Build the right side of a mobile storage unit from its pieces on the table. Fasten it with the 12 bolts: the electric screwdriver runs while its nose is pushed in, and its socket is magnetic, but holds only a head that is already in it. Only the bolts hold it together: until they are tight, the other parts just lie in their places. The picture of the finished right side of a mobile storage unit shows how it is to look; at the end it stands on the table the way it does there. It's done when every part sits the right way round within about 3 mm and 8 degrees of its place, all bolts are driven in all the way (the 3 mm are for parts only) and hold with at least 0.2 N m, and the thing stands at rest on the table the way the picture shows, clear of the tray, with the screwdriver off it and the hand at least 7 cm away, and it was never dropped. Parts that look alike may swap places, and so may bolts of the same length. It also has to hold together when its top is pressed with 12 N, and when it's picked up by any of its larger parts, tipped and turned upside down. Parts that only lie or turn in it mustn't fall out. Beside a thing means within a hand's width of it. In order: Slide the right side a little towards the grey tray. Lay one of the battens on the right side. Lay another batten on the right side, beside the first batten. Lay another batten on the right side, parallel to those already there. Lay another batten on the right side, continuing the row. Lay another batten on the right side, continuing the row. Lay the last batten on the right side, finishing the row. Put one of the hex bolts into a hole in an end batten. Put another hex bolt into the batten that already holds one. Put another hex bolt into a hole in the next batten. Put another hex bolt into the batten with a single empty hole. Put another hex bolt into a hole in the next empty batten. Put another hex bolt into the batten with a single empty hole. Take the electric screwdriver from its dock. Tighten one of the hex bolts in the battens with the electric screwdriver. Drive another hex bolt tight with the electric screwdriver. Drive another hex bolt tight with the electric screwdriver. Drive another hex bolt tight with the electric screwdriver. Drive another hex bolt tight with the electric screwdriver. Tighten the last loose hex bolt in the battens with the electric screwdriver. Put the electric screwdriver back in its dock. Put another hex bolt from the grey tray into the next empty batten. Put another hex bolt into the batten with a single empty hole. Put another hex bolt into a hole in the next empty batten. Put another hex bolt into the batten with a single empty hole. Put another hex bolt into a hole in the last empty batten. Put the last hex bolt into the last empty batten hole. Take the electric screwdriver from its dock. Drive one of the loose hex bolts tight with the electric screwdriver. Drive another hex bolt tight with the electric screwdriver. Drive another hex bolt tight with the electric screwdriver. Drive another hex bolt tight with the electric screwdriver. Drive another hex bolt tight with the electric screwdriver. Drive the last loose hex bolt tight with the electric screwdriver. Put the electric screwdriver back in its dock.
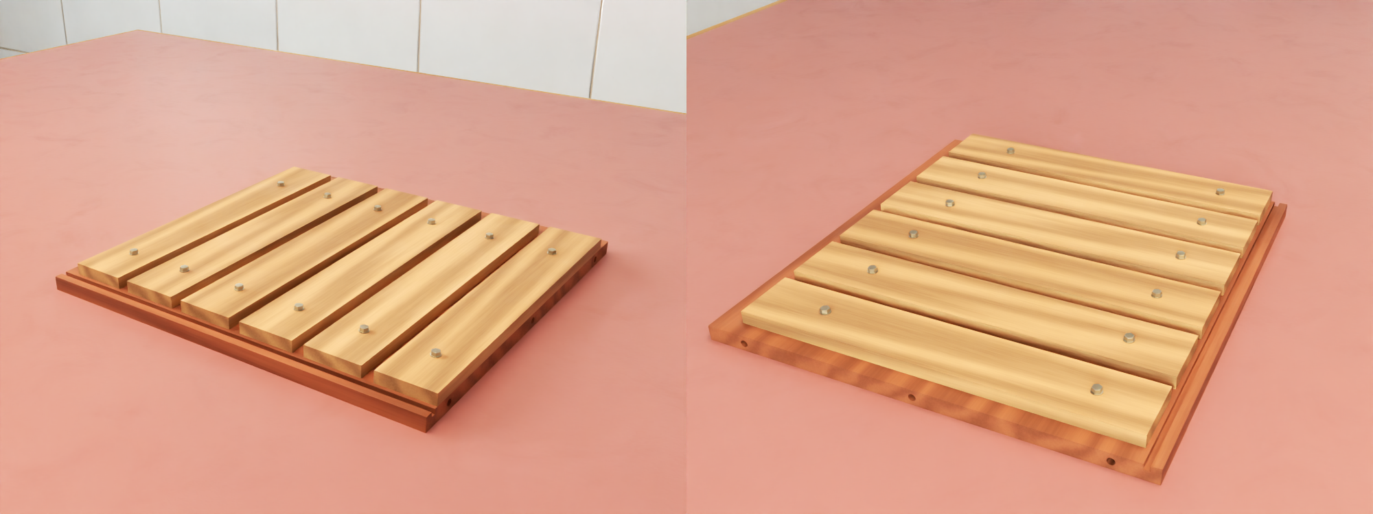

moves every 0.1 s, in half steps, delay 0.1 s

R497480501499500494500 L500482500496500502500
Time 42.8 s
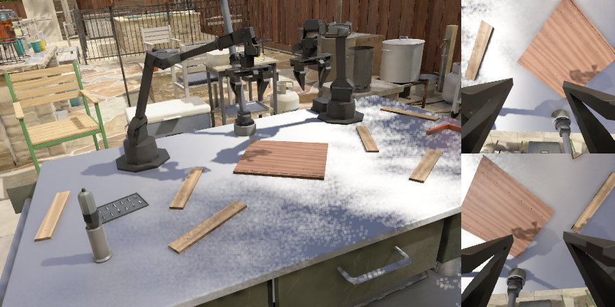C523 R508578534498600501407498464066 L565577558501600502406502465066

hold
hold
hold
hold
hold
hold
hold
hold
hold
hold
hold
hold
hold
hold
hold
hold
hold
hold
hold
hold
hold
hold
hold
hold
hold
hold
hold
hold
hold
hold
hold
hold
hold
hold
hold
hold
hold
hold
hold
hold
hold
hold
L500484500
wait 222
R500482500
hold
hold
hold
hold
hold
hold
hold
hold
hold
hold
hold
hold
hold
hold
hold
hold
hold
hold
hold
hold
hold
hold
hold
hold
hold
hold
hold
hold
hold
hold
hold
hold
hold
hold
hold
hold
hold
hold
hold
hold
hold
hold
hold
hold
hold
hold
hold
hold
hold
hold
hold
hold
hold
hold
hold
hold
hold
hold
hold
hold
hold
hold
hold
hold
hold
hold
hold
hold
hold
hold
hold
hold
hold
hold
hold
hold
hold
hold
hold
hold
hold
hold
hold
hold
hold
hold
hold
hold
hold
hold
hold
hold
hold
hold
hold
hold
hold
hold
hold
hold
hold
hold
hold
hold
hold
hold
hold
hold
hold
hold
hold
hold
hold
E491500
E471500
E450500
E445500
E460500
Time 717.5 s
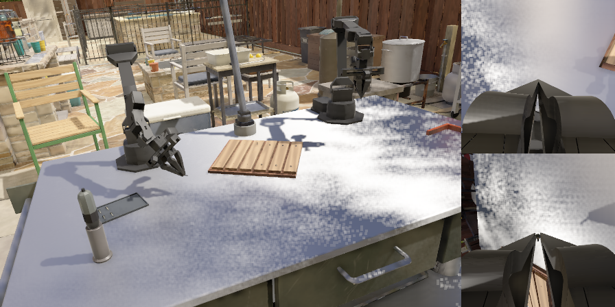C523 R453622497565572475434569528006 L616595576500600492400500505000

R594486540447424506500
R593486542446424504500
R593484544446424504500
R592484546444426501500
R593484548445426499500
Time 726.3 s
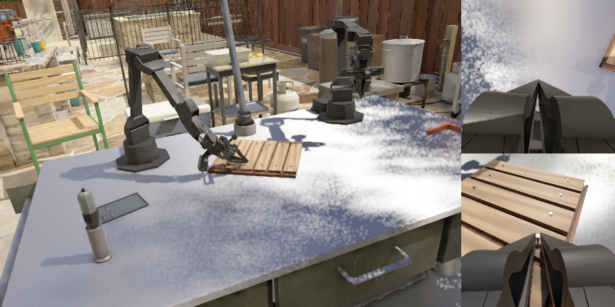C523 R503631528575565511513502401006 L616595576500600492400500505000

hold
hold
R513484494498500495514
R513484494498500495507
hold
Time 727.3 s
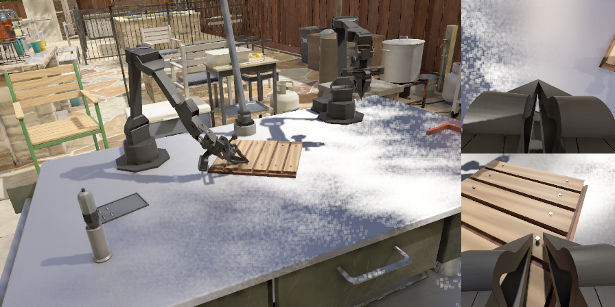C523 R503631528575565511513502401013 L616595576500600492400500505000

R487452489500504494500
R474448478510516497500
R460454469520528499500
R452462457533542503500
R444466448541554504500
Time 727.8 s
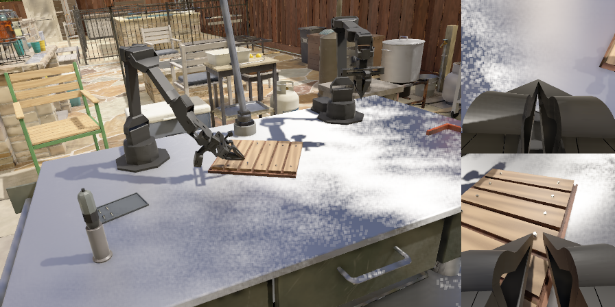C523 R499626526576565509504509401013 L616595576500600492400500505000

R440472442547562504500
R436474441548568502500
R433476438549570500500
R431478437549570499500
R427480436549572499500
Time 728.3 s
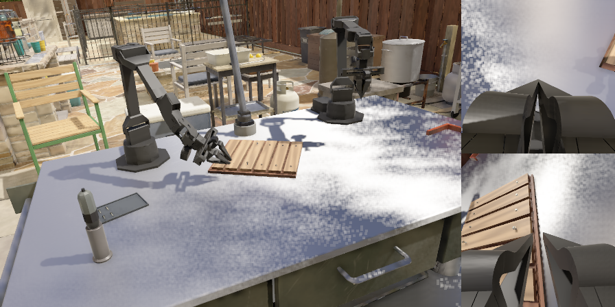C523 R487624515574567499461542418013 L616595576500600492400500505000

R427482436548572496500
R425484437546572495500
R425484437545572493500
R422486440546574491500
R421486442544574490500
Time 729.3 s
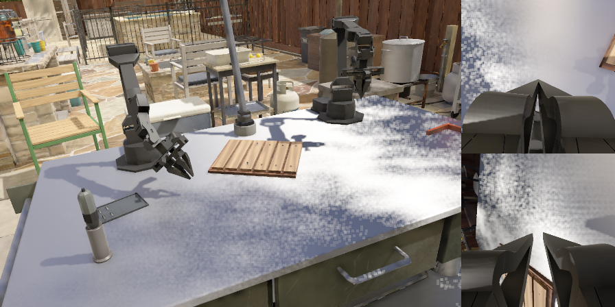C523 R456623492565571473434570527013 L616595576500600492400500505000

R409488446538576482500
R409486444536576481500
R409486444535576481500
R409488446535576479500
R407490445533576478500
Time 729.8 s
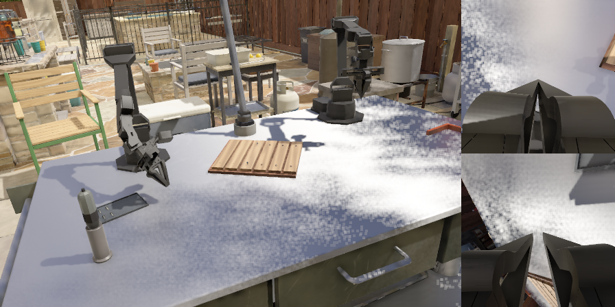C523 R438624483557574463471560575013 L616595576500600492400500505000

R406492449534576476500
R406494454534576476500
R407494456533576474500
R407496458531574473500
R407496463531574473500
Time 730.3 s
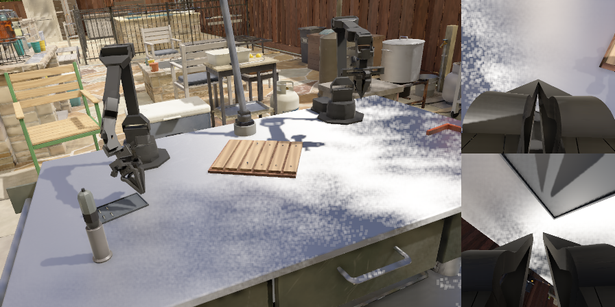C523 R420625476547576456525537590013 L616595576500600492400500505000

R407498464529576472500
R408500467529576472500
R412500466527574473500
R420502469521566476500
R433506474518554481500
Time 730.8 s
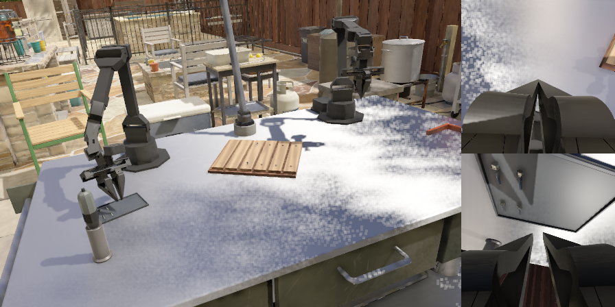C523 R403627472538579452573507568013 L616595576500600492400500505000

R453512483511536487500
R473518492506522494500
R487514493
R494508494
R497504497498502499500
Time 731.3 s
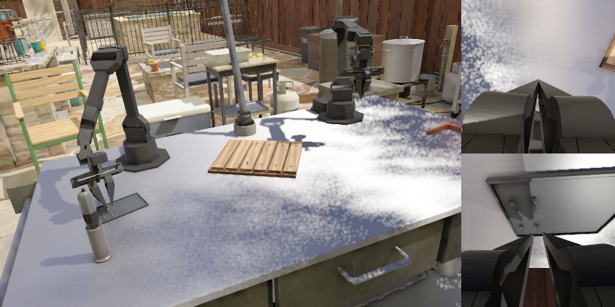C523 R396631470534580451585496552013 L616595576500600492400500505000

hold
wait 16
R497494497
R497492490497500501500
R498492487496498501500
R499496485496496501500
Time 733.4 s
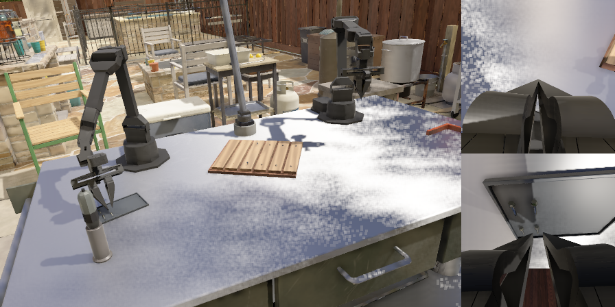C523 R396632470534580450585496552013 L616595576500600492400500505000

R499500480496492501500
R499502480496492501500
R498504482496494501500
R498506489
R496508494497500501500
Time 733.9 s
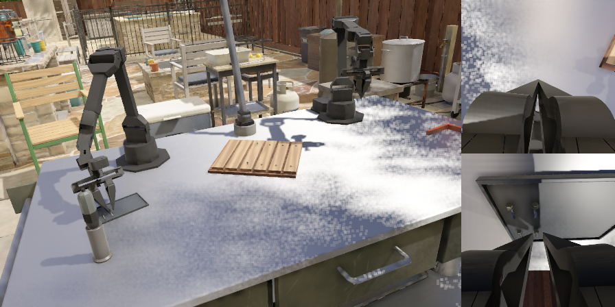C523 R397635469536580452583496556013 L616595576500600492400500505000

hold
R495502496
hold
hold
hold
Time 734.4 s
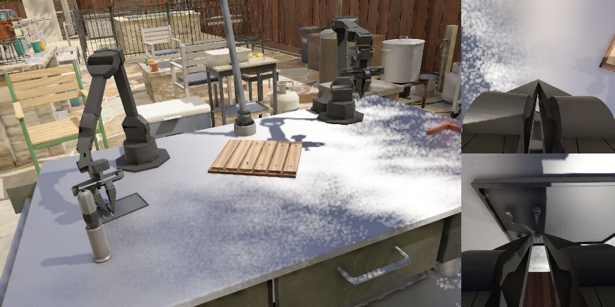C523 R397636469536580452583496556013 L616595576500600492400500505000

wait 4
R497496497498500499487
hold
hold
hold
R498490495497500501500
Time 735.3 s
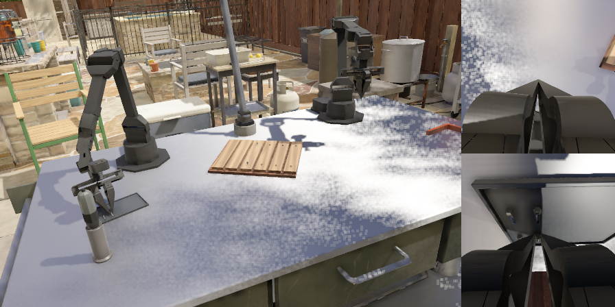C523 R396636469536580452583496556006 L616595576500600492400500505000

R497478490495500502500
R497466486
R497454486493500502500
R497444484
R499440485
R499444485
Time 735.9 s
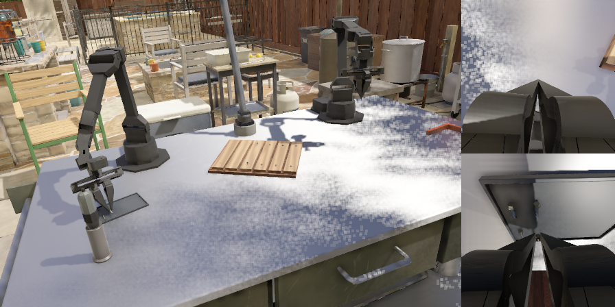C523 R396633469536580452583495555006 L616595576500600492400500505000

R498450487
hold
hold
hold
R497472484
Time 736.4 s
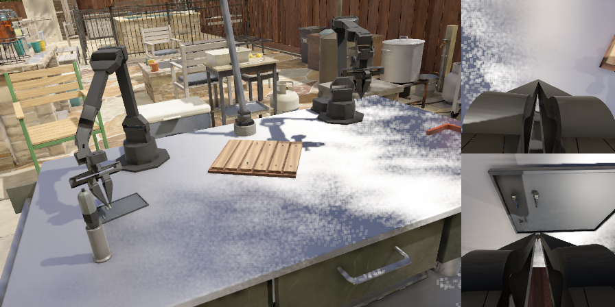C523 R396630469536580452583496556006 L616595576500600492400500505000

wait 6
R500474487
R505476491492494504500
R515478499488486509500
R539478510482468515500
R562478522476450521500
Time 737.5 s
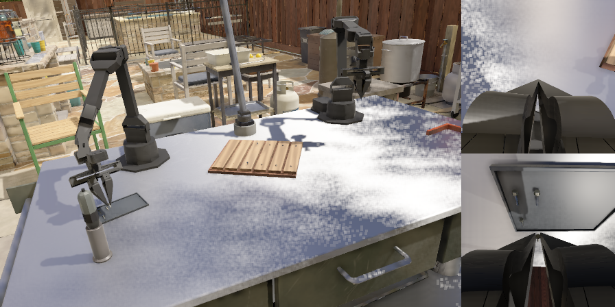C523 R397629469536580452581499559006 L616595576500600492400500505000

R584476532470436525500
R595474538465426528500
R598474539463422527500
R600476542461422526500
R601476545461422526500
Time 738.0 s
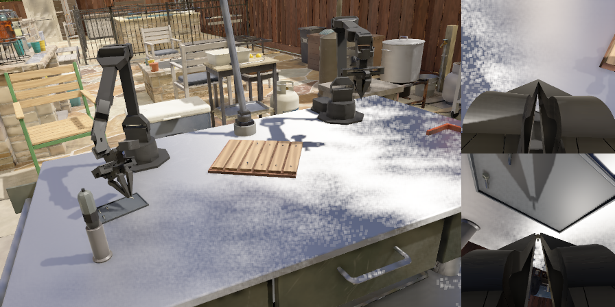C523 R413627476544578456543525587006 L616595576500600492400500505000

R602478547460422524500
R603478552460422522500
R602478553459422519500
R602478558457422519500
R604478560458420517500
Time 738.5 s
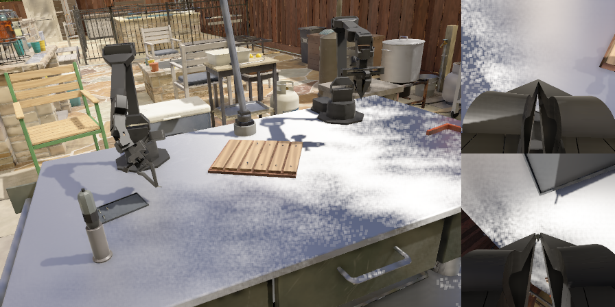C523 R431625485553576462493549587006 L616595576500600492400500505000

R604480565457420514500
R605482569457420512500
R602482577456420510500
R598482582457420508500
R595480585457420506500
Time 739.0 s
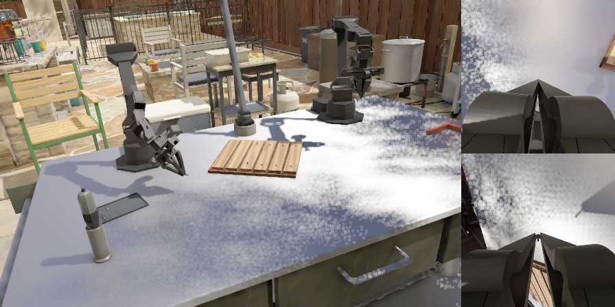C523 R453623500564573476442566547006 L616595576500600492400500505000

R592482588456420503500
R588484593457420502500
R583486595456420499500
R578486598455420496500
R575486599455420495500
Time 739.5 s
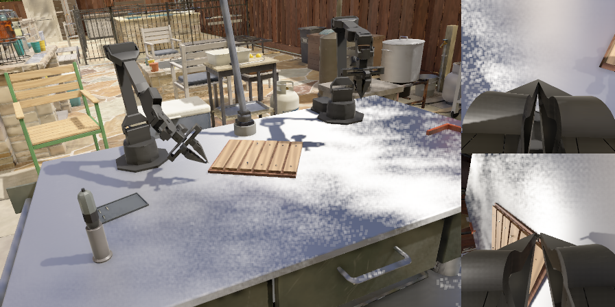C523 R470622518570571493429569488006 L616595576500600492400500505000

R575486599456422493500
R575488599454422492500
R574490595453422488500
R573488592454422486500
R569490591455424484500
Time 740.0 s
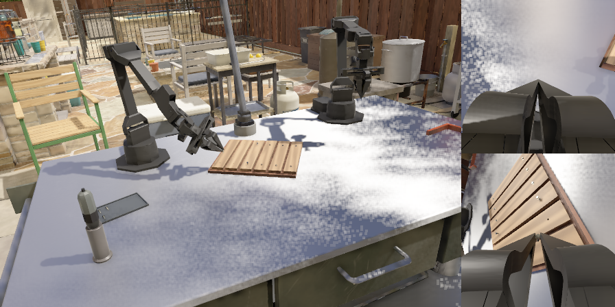C523 R483621539571569512454559433006 L616595576500600492400500505000

R565488591454424481500
R563488592453424477500
R560486594454424475500
R559488591454426473500
R557490590455428471500
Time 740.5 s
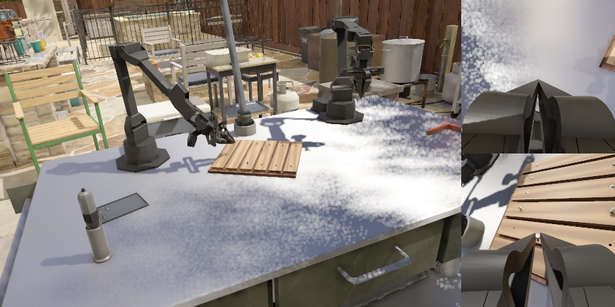C523 R494622557568567528505534406006 L616595576500600492400500505000

R554492585456432469500
R549494577461440471500
R544502560471454475500
R535508540479468482500
R522516521
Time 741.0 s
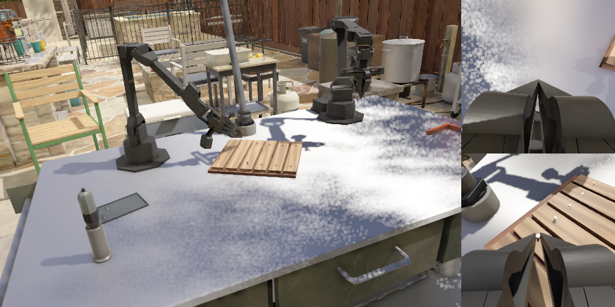C523 R501624573564566539549504413006 L616595576500600492400500505000

R514518509496494494500
R509512503
hold
hold
R503496503
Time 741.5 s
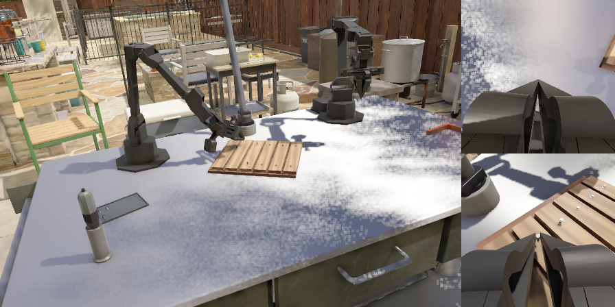C523 R503628574564565540553500415006 L616595576500600492400500505000

R503496503
hold
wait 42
R504496501
R504498501
R504502501
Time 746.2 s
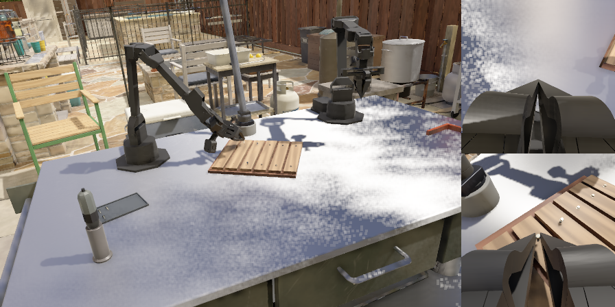C523 R503628574564565540552501415006 L616595576500600492400500505000

R503504503
R503504503
R503504503
R505502504499498496500
R508498503
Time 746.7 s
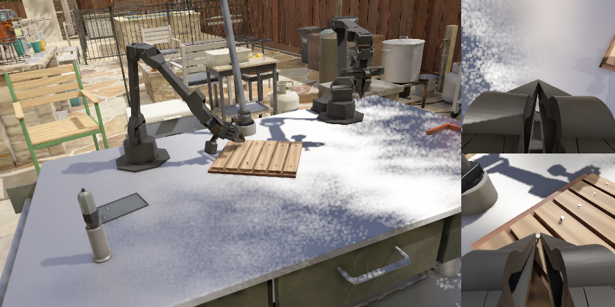C523 R503630574565565540552500415006 L616595576500600492400500505000

R510494501
R510494501
hold
R511494500
R511494500
R511494500
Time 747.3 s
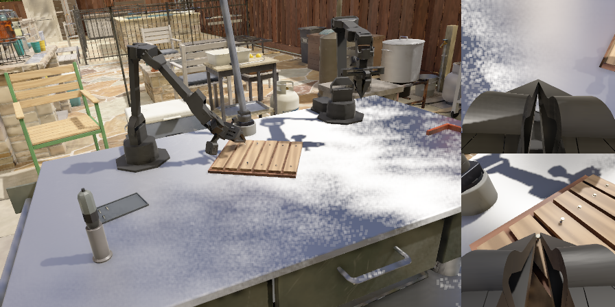C523 R504630574565565540553499415006 L616595576500600492400500505000

R511494500501500496500
hold
R511496500
hold
hold
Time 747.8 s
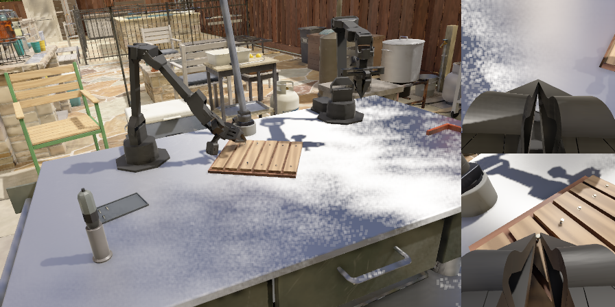C523 R504630575565564541553500415006 L616595576500600492400500505000

hold
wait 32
R507492498
R510484497498500495500
R510478497
R503478499499500497500
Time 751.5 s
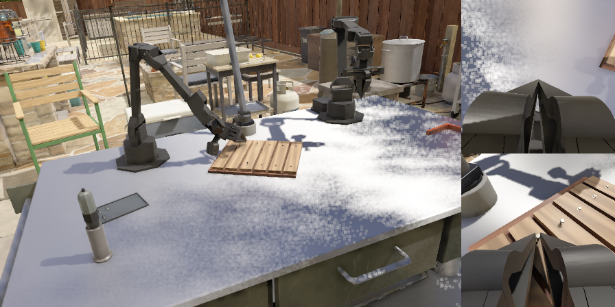C523 R505630575565564541553500415006 L616595576500600492400500505000

R496482499498500499500
R494484498
R494486498
R496494499
R501498498499500497500
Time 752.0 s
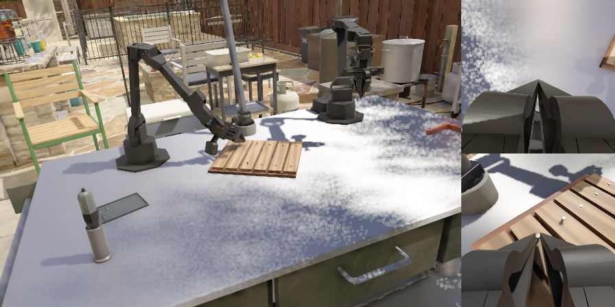C523 R503630575564565541553500415006 L616595576500600492400500505000

R505496498499500496500
R510494497
R511494498
R511492498
hold
